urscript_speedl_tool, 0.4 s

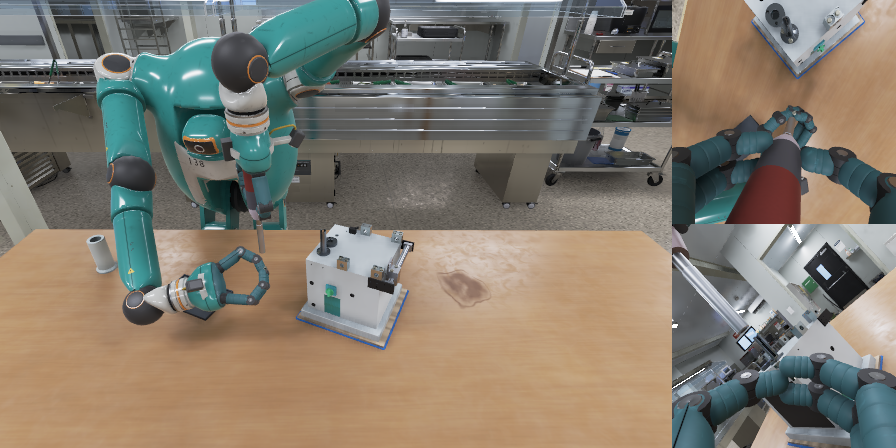R -128 454 549, 96 -19 20, 28 65 -71, 0, tips 0 -5 129, 12 5 130, -12 4 130. L -129 314 545, -3 99 14, 38 14 -91, 21, tips 0 19 128, 12 -16 130, -12 -21 129. Base. Camera 607, 0 54 84, 100 0 0

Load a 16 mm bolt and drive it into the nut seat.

speedl(in_tool([0.000, 0.000, 0.000, 0.00, 0.00, 0.00]), a=5) # right
rq_move(255) # right
set_thumb([0.000, 0.000, 0.000]) # right
set_index([0.000, 0.000, 0.000]) # right
set_middle([0.000, 0.000, 0.000]) # right
speedl(in_tool([0.002, 0.002, 0.010, 0.00, 0.02, 0.12]), a=5) # left
rq_move(243) # left
set_thumb([0.000, 0.000, 0.000]) # left
set_index([0.000, 0.000, 0.000]) # left
set_middle([0.000, 0.000, 0.000]) # left
set_base([0.000, 0.000, 0.000])
